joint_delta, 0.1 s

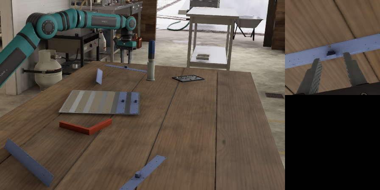R joints -43 44 52 0 84 -15, 793 675 41, -1 0 -100, -84 54 0, 40. Base. Camera 793 -1556 502, 5 96 -29, 100 -4 3

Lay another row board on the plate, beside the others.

R500499505498492495503
